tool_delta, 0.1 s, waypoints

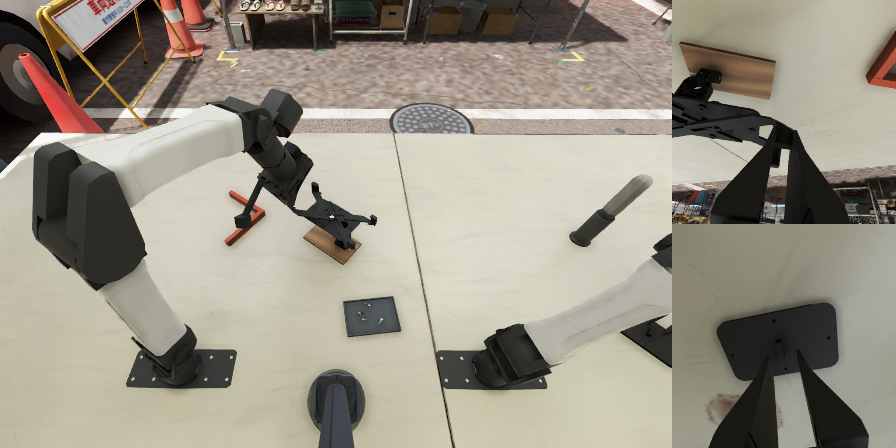R 643 595 213, -1 100 0, -65 0 76, 24. L -109 506 461, 25 91 33, -78 -1 63, 15. Camera 639, 0 78 62, 100 0 0

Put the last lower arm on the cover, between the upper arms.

R499498503 L500500500501500500490
